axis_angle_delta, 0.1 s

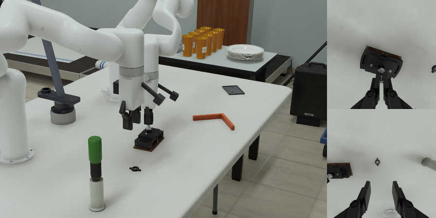R 463 -224 188, 0 0 -100, 9 -100 0, 46. L 402 -10 105, 2 1 -100, 43 -90 0, 7. Camera 1199 -1410 786, -43 82 -37, 88 47 2

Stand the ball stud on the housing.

right position: 0.0 0.0 0.0
left position: 0.1 0.0 -0.6; gripper: 0.0
